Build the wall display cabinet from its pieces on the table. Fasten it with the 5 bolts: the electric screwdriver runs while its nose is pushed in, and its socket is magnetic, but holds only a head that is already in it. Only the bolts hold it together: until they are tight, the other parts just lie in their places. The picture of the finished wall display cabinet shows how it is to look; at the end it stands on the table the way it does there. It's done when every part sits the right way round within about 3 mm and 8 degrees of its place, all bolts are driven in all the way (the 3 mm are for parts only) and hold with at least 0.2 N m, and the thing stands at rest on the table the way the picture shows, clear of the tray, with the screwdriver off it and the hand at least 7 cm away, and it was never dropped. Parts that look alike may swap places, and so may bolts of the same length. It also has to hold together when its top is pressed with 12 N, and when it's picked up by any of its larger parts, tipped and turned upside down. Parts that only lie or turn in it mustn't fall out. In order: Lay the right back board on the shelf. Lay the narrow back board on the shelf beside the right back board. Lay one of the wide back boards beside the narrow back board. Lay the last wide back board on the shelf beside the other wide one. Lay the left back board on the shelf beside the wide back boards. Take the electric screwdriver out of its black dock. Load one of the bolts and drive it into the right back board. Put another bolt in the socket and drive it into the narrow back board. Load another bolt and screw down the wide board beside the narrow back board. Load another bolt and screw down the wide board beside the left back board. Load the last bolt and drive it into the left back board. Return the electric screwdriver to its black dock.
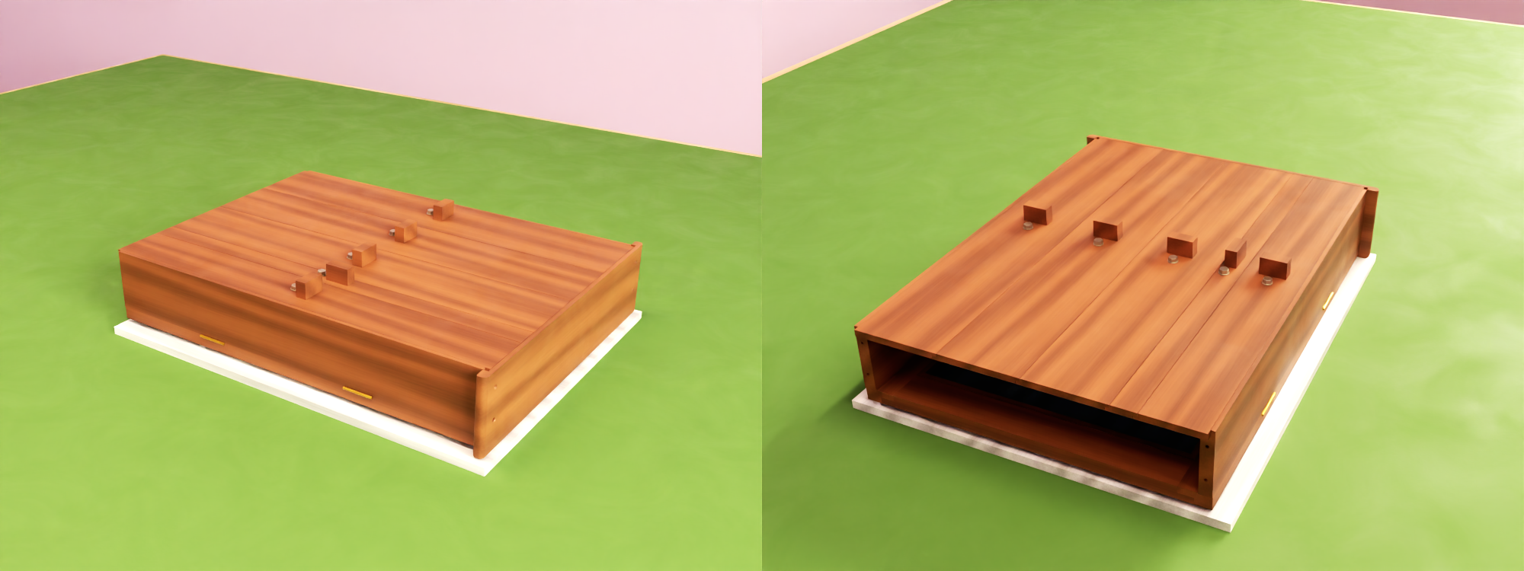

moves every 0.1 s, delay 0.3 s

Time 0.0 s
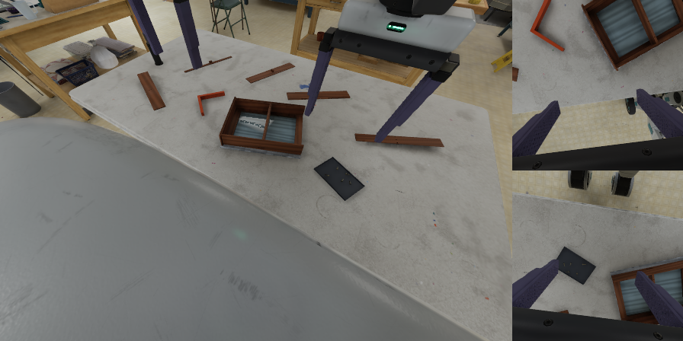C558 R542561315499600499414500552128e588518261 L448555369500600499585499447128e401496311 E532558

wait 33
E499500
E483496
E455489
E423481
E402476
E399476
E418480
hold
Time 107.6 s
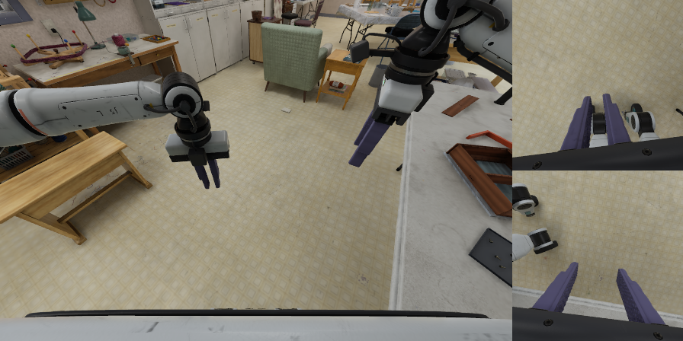C550 R560575324499600501547500588065e616532279 L466605322501600498599499511019e399535294 E500550

R491500505501497500500 B466498550
R505500499501501500500 L505500502500501500500 B476499536
R518501494500504500500 L517500506500504500500 B488500518
R525502491500506501500 L524501509499505501500 B495500507
R522501491500505501500 L521501508499505501500 B492500508
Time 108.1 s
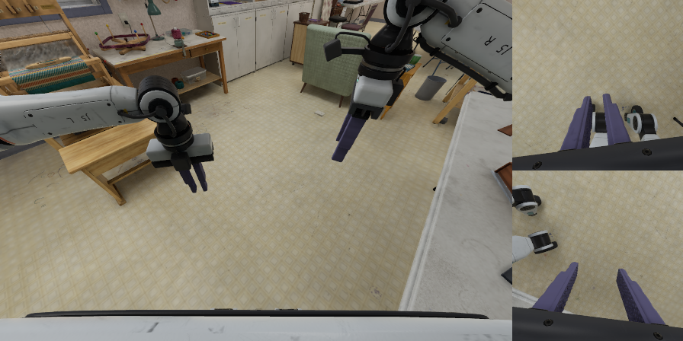C550 R551574329499600501541500591065e609532287 L458605320501600499598499518019e392535290 E500550

B482499517
R495498499500499499500 L495498497501499499500 B471499526
R487499504500497499500 L488499495501497499500 B463499534
R486500506500497500500 L486500496500497500500 B456499541
R487500506500497500500 L486500496500497500500 B450498547
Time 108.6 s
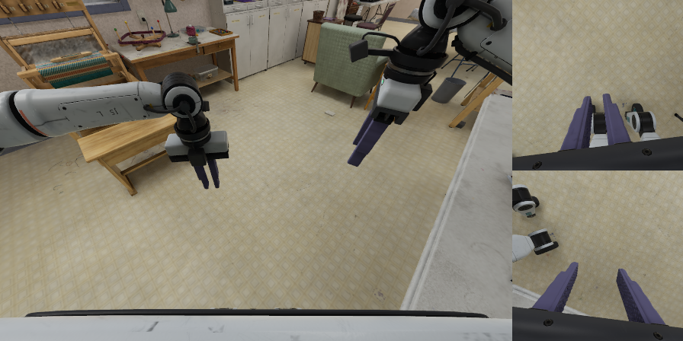C550 R559575325498600501547500588065e615533281 L466605322501600498599500511019e399535294 E500550

R487499505500497500500 L488499495500497500500 B444497552
R488499504501497500500 L489499495500497500500 B439497557
R490500503501498500500 L491499496500498500500 B435497560
R492500503500498500500 L492500497500498500500 B433496563
R494499503 L494500497 B431496565
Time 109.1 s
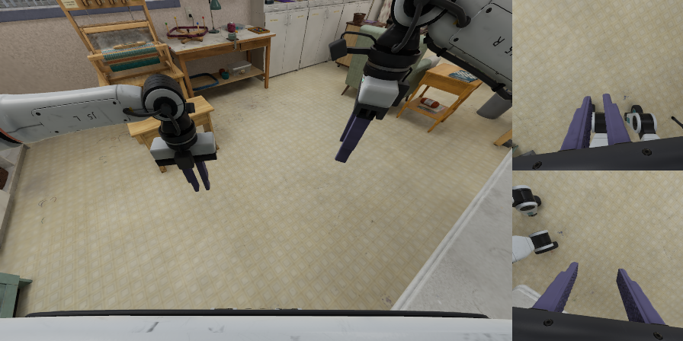C550 R552575328499600500542501591065e611532287 L459605320501600499599499517019e394535294 E500550

R496500502501499500500 L496500498500499501500 B431496565
B431496564
B433496563
R502500500 L502500500 B436496561
R504500499 L504500501 B439496557
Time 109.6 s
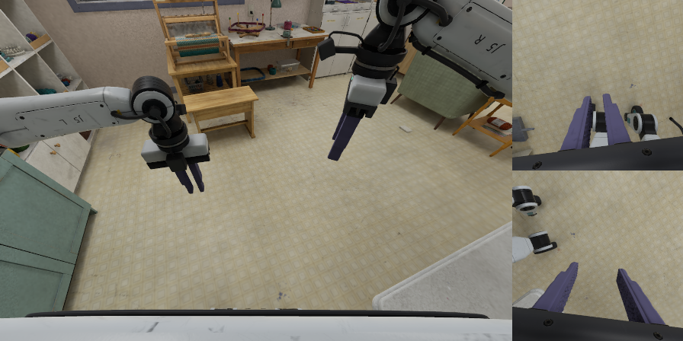C550 R549575330499600501539500592065e608532290 L455605319501600499598499520019e391536292 E500550

R506500498500501501500 L506500503500501500500 B444497552
R509500497500502501500 L508500503500502500500 B450498547
R510501497500503500500 L509500504500503500500 B457498541
R511501496499503500500 L510501504 B464499534
R512501495499503500500 L512500504500503500500 B472500527
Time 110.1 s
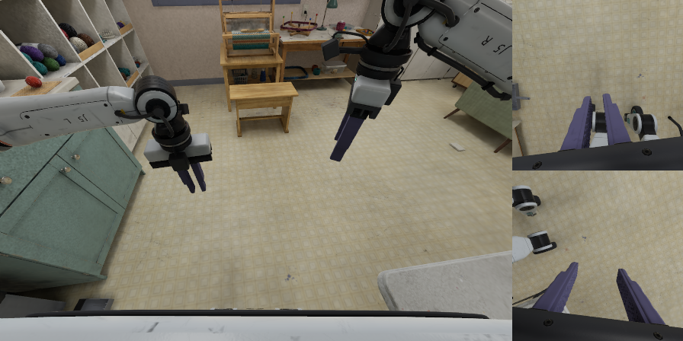C550 R551574329499600501540500592065e609532289 L457605320501600499598499519019e392536291 E500550

R513501495500503500500 L513500505499503500500e512496508 B480500519
R514501495500503500500e511499489 L514501505499503500500 B488500511
R516500494500503500500 L515500505500504500500
R514500494500503500500 L513499504 B496500501
R509501496499502500500 L508501504500502500500 B490500501
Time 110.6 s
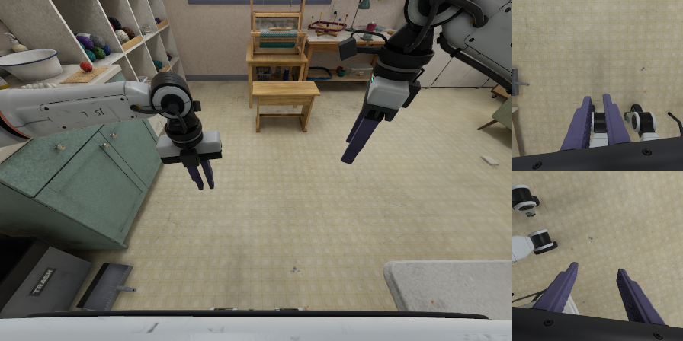C550 R557573326499600501545500589065e612532284 L463603322501600499599499514019e396533291 E500550

R503500497 B483500503
L500499498 B476500505
R498499500 L498500499 B470500506
R498499501 L498500499 B465500507
R498499500 L499499499500499500500 B460500507
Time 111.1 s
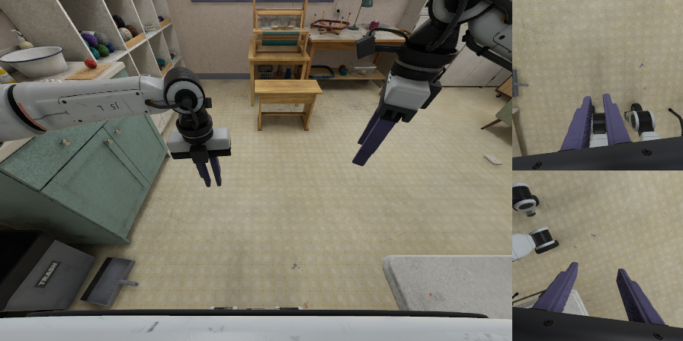C550 R562573324499600500549500587065e616531280 L468603323501600498600499509019e400533294 E500550

R498500500 L499499499 B455499508
R499500500 L498499499 B450499510
R499500501500499500500 L498500499 B446499511
R497500501 L497500499 B442500511
B439500511
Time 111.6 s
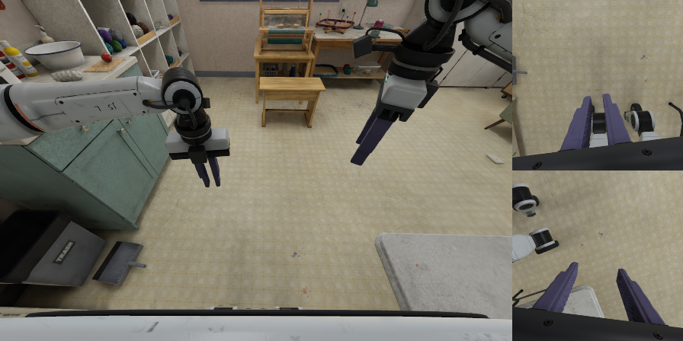C550 R561573324499600500548500587065e616531282 L467603323501600498599499510019e399533295 E500550

R498500500 L499500499500499500500 B435499512
L499500499 B433499513
R499499500 B431499514
R499499501 L498500500 B429499514
R499500501501499500500 B427499514
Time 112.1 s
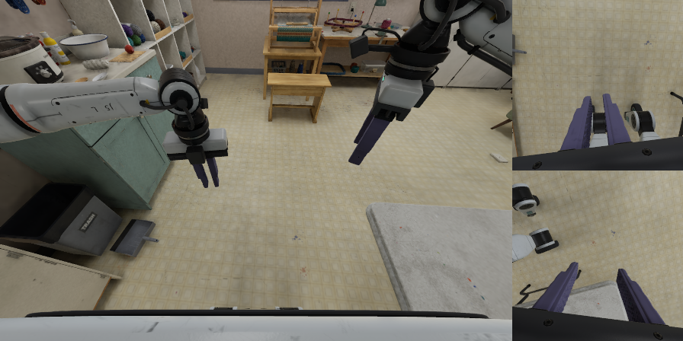C550 R560573325499600500548500588065e615531284 L466603323501600498599499511019e399533296 E500550

B427499514
B427499514
B428499514
B429499513
B430499513
